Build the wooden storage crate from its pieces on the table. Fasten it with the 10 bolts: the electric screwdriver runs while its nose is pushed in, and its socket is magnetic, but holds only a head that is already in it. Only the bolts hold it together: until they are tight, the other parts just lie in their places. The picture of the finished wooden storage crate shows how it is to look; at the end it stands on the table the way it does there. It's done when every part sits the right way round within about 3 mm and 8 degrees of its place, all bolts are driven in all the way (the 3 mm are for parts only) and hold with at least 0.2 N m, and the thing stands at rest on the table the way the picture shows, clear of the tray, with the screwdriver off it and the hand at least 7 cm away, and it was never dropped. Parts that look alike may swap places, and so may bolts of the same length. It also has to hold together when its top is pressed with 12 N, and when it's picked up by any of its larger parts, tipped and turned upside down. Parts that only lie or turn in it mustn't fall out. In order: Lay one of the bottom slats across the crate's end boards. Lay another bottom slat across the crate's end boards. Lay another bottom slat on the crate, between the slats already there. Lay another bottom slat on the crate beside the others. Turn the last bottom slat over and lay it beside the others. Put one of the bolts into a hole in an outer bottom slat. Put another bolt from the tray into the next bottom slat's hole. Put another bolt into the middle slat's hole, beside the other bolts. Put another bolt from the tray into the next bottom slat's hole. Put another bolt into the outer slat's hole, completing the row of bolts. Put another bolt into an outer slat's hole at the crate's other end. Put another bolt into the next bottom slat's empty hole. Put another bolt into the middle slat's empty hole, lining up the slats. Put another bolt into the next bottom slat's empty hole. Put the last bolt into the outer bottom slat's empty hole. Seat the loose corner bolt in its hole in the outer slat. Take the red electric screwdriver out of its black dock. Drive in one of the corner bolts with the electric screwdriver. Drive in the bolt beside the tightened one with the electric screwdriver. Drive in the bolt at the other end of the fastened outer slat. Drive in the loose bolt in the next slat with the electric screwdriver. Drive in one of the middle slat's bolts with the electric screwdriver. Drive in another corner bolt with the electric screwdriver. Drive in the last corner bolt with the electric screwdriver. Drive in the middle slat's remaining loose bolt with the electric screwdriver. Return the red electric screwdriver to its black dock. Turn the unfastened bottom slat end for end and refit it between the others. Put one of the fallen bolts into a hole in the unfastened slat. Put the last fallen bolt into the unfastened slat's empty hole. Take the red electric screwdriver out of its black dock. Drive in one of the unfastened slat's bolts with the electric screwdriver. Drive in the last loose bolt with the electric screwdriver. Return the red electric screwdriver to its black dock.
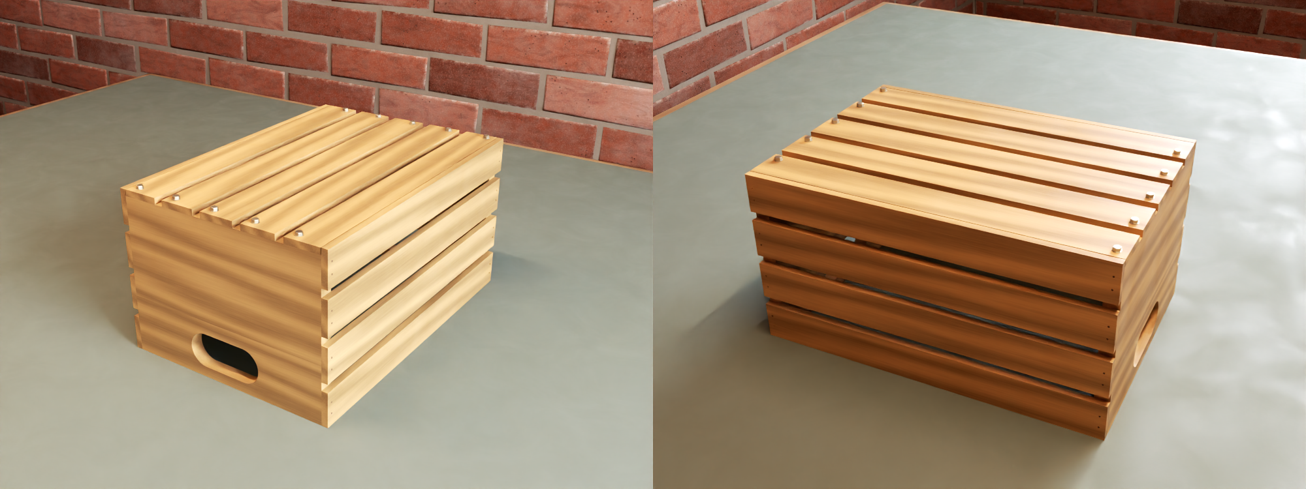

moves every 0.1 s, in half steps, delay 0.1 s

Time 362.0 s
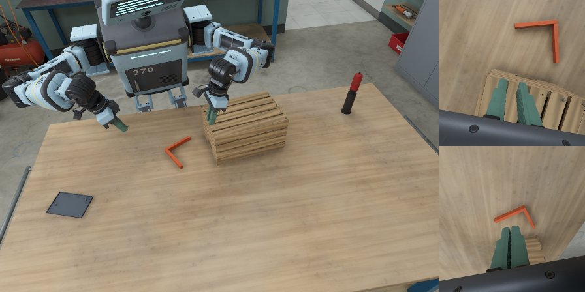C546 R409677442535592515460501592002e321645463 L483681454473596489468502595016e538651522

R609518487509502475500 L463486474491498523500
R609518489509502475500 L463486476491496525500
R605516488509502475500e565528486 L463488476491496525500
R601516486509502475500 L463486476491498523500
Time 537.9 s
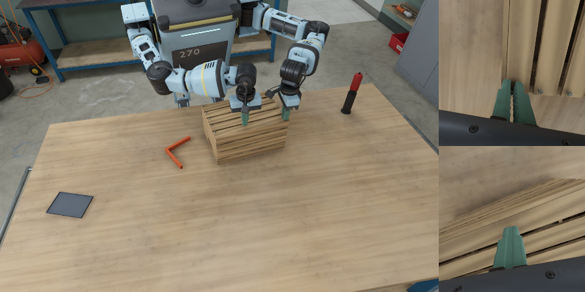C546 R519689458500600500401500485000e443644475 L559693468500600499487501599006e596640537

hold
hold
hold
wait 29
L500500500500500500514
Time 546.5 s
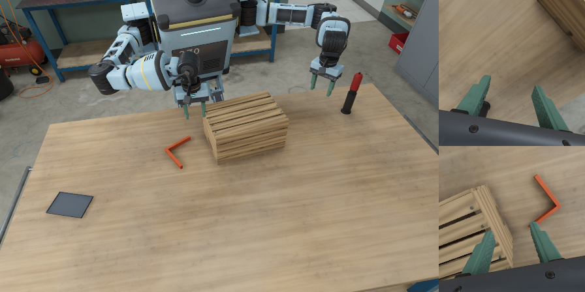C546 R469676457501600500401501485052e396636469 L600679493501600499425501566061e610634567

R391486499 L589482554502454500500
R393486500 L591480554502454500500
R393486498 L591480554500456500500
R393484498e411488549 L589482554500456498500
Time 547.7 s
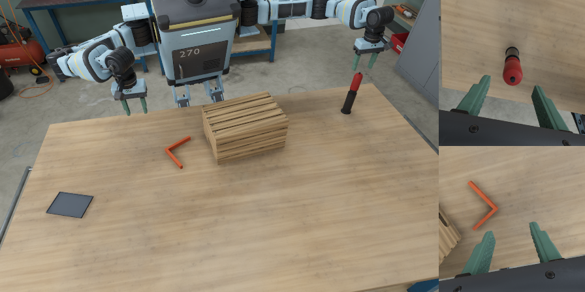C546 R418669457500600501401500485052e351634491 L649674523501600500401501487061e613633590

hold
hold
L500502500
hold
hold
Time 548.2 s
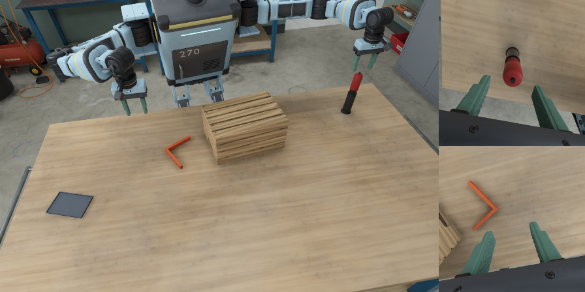C546 R418669456500600501401500485052e351634491 L649674523501600500401501487061e613633590

hold
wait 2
L498514500
L498532498
L498550498
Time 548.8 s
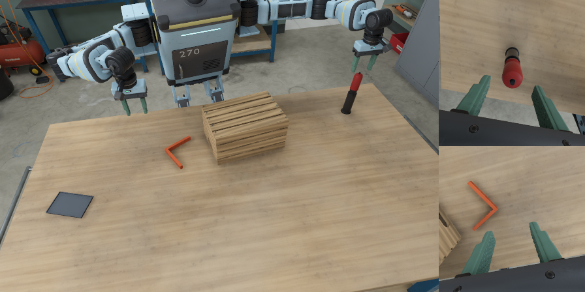C546 R418669456500600501401500485052e351634491 L648677523501600500401501487061e613633590

L498560500
L500554502
L500544502
L500534500
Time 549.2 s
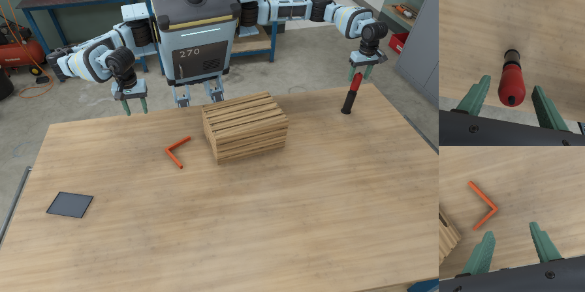C546 R418669456500600501401500485052e351634491 L648687523501600500401501487061e613635591

L500526500
L500516500
hold
hold
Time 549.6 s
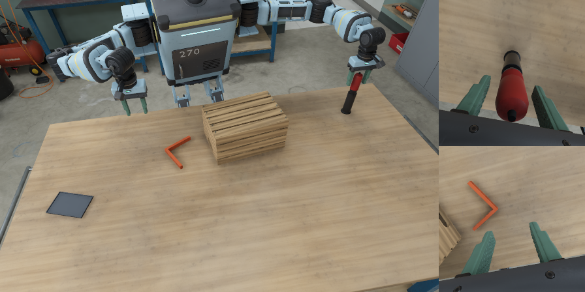C546 R418669456500600501401500485052e351634491 L648693523501600500401501487061e613636591

L500498500500500500460
L500498500500500500460
L500500500500500500460
L500500500500500500460
L500500500500500500490
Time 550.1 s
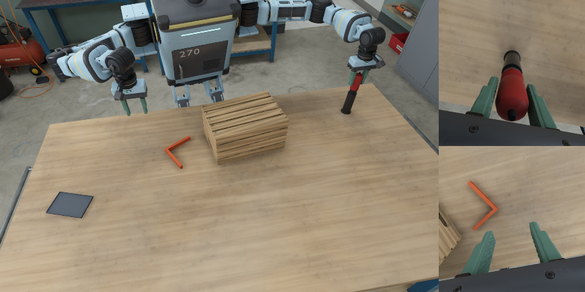C546 R418669456500600501401500485052e351634491 L648693523501600500401501487037e613636591

L500500500500500500490
L500500500500500500490
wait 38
L500496500
L500478500
L500454498
L500422498
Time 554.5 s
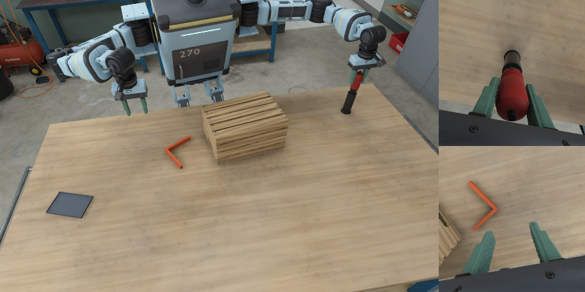C546 R418669456500600501401500485052e351634491 L648690523501600500401501487037e613636591

L500402500
L500396500
L494398499e500474482
L471416493
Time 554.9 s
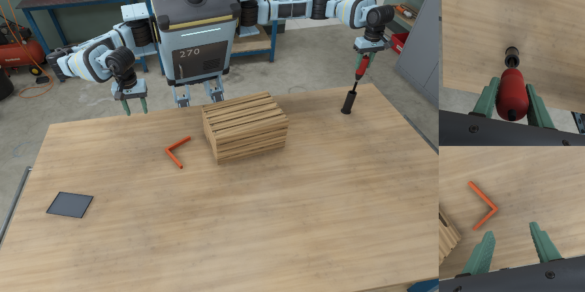C546 R418669456500600501401500485052e351634491 L648670523501600500401501487037e613633589

L445438490
L420464487
L406478485
L400488486
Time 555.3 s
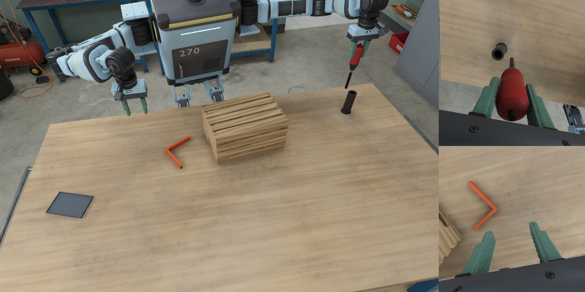C546 R418669456500600501401500485052e351633491 L634658520502600500401502487037e613630589

L395488484
L393488484
L393488484e500490484
L395488484
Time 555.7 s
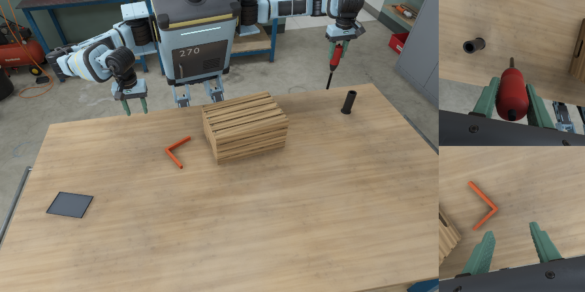C546 R418669456500600501401500485052e351633491 L612655517502600500401502487037e613630588

L395488484500500502500
L395492484
L395490482e494486452
Re500506498 L395488482
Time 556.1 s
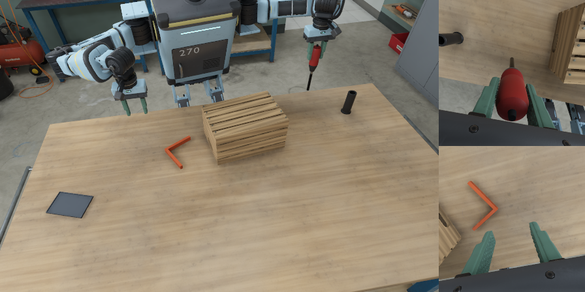C546 R418669456500600501401500485052e351633491 L589653513501600500401501487037e613628581

L395488484e489482441
Re500508498 L395490484502500502500
L395480482e479456440
Re502510498 L400496486
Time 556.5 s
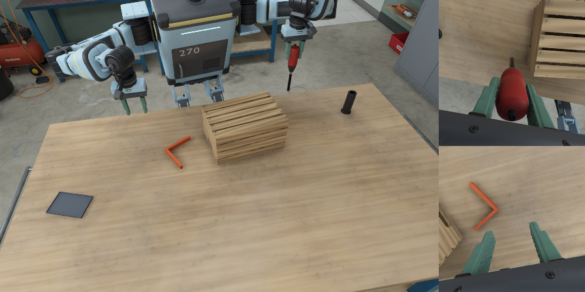C546 R418669456500600501401500485052e351632491 L566651509501600501401501487037e610625568

L412482484e473460445
Re502512496 L435502492
L459492491e485480476
Re502514496 L482506498
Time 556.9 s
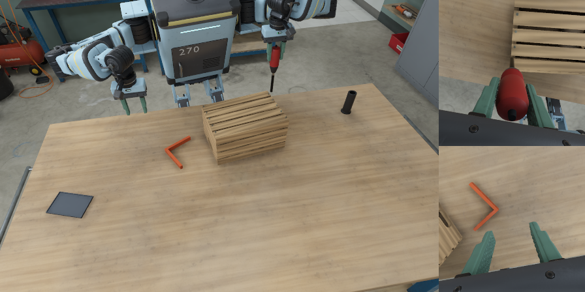C546 R418670456500600501401500485052e351632492 L549650507501600501401501487037e605618555

Le498486502
Re502512496
Le501488506
Re502510496
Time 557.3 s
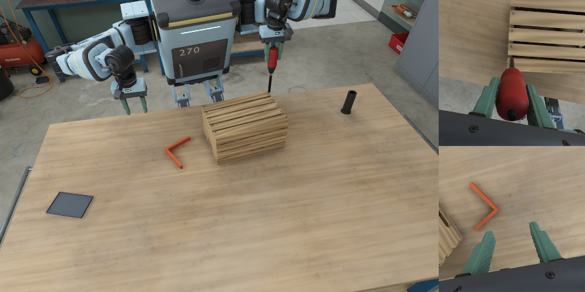C546 R418669456500600501401500485052e351632491 L548650506500600501401500487037e604618553

Le500490504
Re500506498
Le500492504
hold
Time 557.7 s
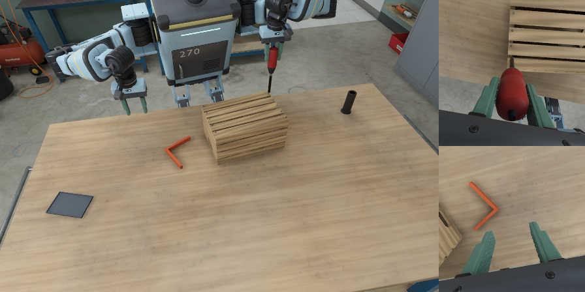C546 R418669456500600501401500485052e351633491 L548650506500600501401500487037e604618554

hold
hold
hold
hold
hold
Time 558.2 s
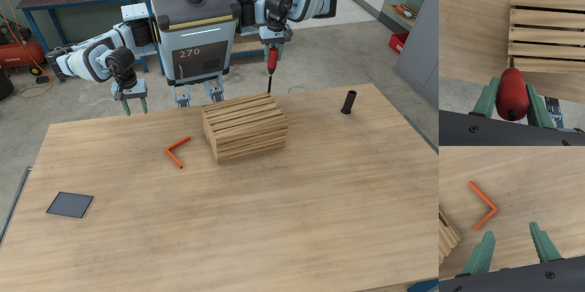C546 R418669456500600501401500485052e351633491 L548649506500600501401500487037e604618554

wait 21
L501502506
L501506510498500500500
L501508510
L501508508
L501508506
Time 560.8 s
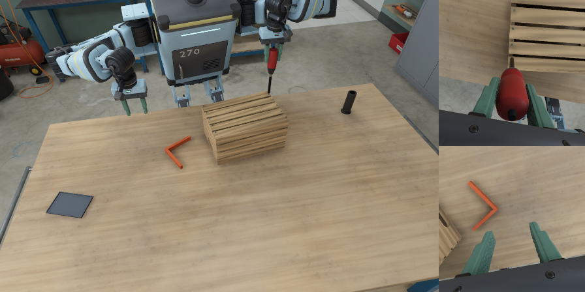C546 R418669456500600501401500485052e351633491 L548651508500600500401500487037e605618555

L498506502
L498506500
L500506500
L500508500
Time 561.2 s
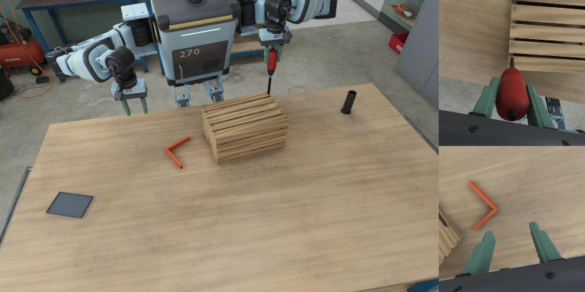C546 R418669456500600501401500485052e351633491 L548653509500600500401500487037e605619556

hold
hold
hold
L502506498
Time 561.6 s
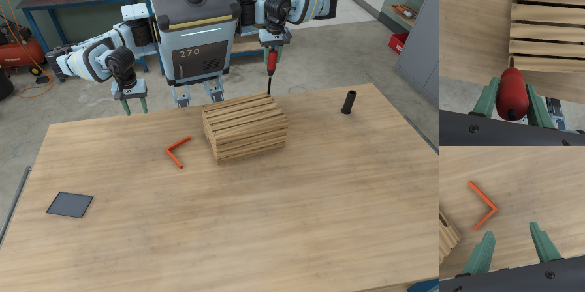C546 R418669456500600501401500485052e351633491 L548653509500600500401500487037e605620556

hold
hold
L500504500
hold
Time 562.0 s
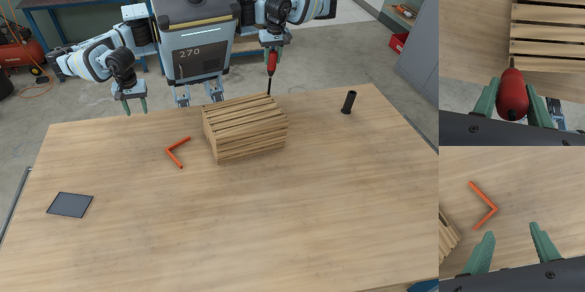C546 R418669456500600501401500485052e351633491 L548654509500600500401500487037e605620556

L500506498
hold
hold
hold
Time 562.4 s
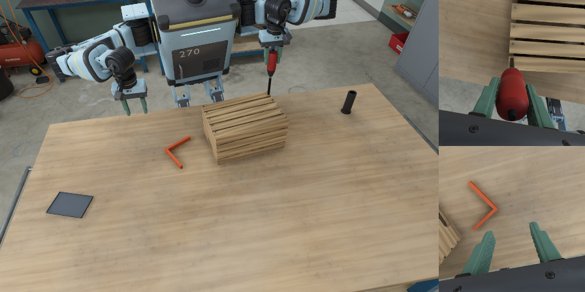C546 R418669457500600501401500485052e351633491 L548654509500600500401500487037e605620556

L500506500
hold
hold
hold
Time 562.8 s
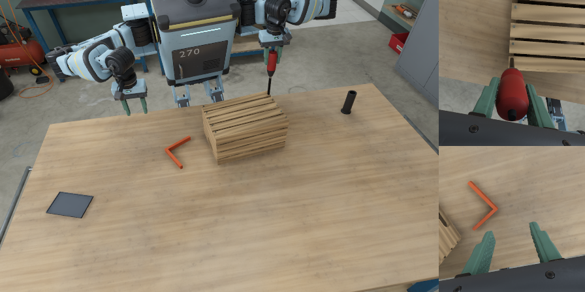C546 R418669456500600501401500485052e351633491 L548654509500600500401500487037e606620556

hold
hold
hold
L500506498
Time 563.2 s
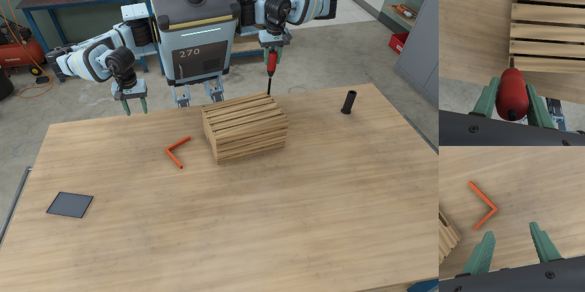C546 R418669456500600501401500485052e351633491 L548654509500600500401500487037e606620556

hold
hold
L500506500
hold
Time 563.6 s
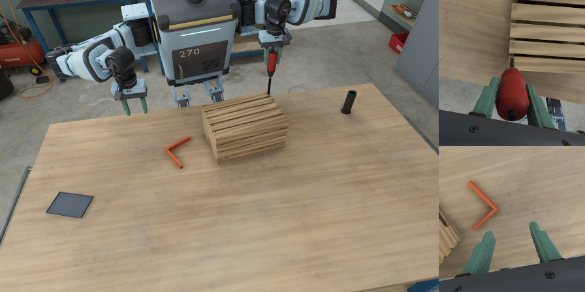C546 R418669456500600501401500485052e351633491 L548654509500600500401500487037e605620556

hold
L500506498
hold
hold
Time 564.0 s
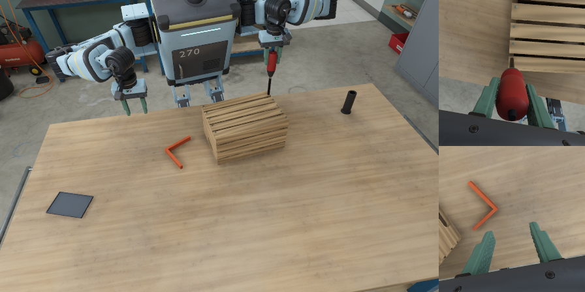C546 R418669457500600501401500485052e351633491 L548654509500600500401500487037e606620556

hold
L500506500
hold
hold
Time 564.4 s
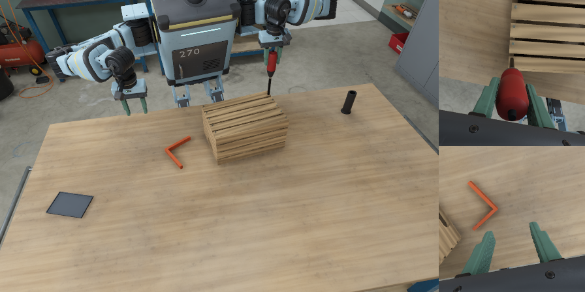C546 R418669456500600501401500485052e351633491 L548654509500600500401500487037e606620556

L500506498
hold
hold
L500506500
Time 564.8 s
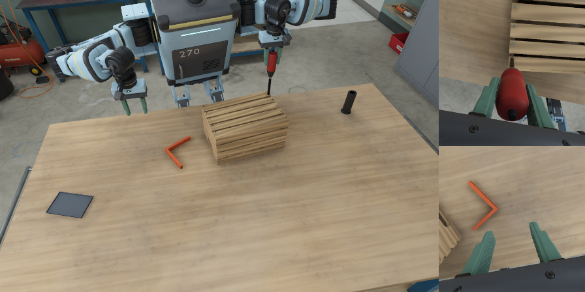C546 R418669456500600501401500485052e351633491 L548655509500600500401500487037e605620556

hold
hold
L500506498
hold
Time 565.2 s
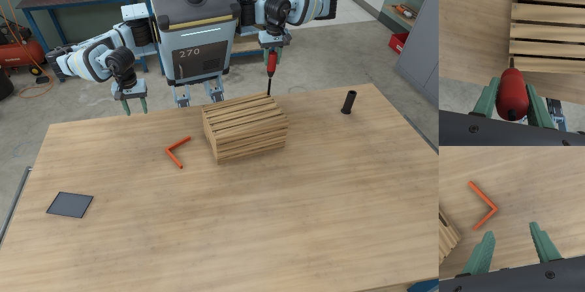C546 R418669456500600501401500485052e351633491 L548655509500600500401500487037e606620556

hold
L500506500
hold
hold
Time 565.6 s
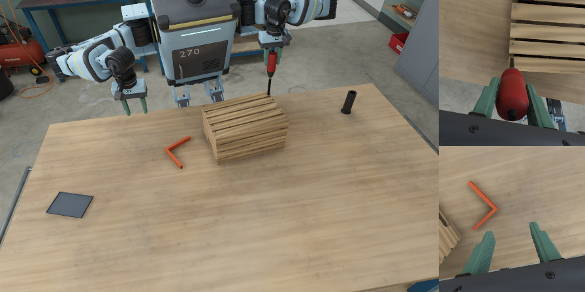C546 R418669456500600501401500485052e351633491 L548655509500600500401501487037e606620556

L500506498
hold
hold
L500506500
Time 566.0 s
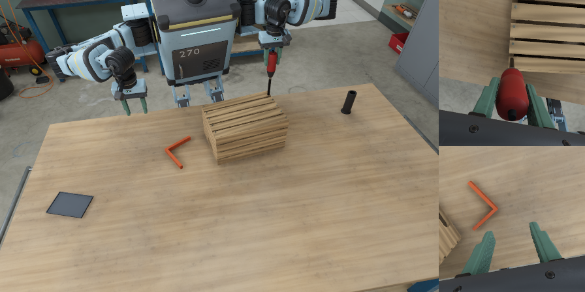C546 R418669456500600501401500485052e351633491 L548655509500600500401500487037e606620556

hold
hold
L500506498
hold
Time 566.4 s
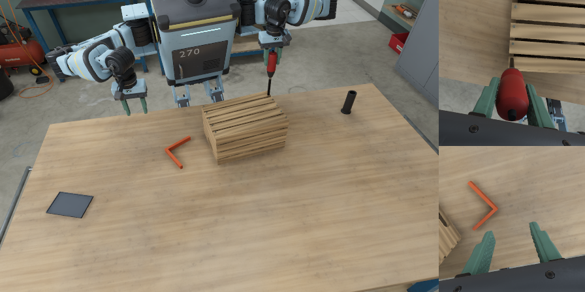C546 R418669456500600501401500485052e351633491 L548655509500600500401500487037e606620556

hold
hold
L500508500
hold
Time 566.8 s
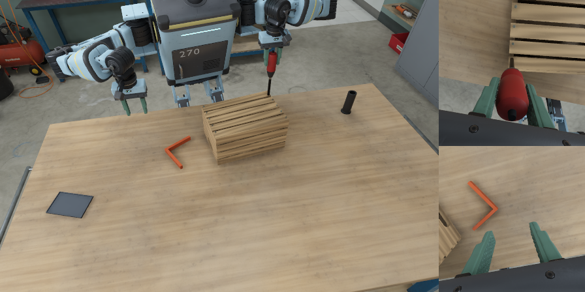C546 R418669457500600501401500485052e351633491 L548655509500600500401501487037e606620556

L502506498
hold
hold
hold
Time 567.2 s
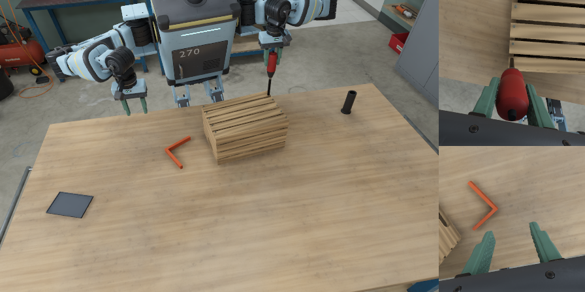C546 R418669457500600501401500485052e351633491 L548655509500600500401500487037e606621556

hold
hold
hold
hold
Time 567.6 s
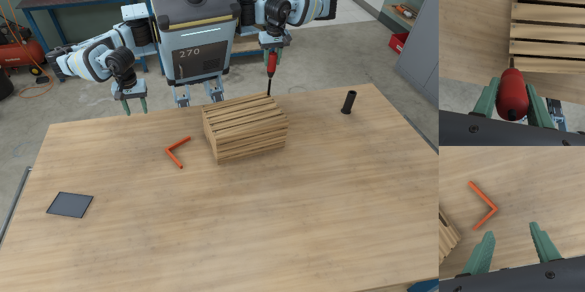C546 R418669457500600501401500485052e351633491 L548655509500600500401500487037e606621556

hold
hold
hold
hold
